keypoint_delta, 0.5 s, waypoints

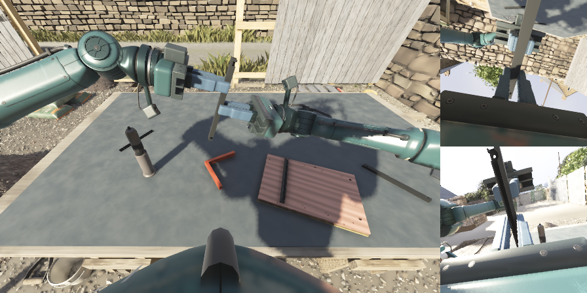R 8 187 329, -96 -27 -9, -10 0 100, 13. L 5 135 329, 96 26 8, -8 0 100, 13. Base. Head 0 43. Camera 501, 0 68 73, 100 0 0

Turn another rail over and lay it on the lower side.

R501499500497502515500502489 L501501500497500521501499479 B500500500 E499500
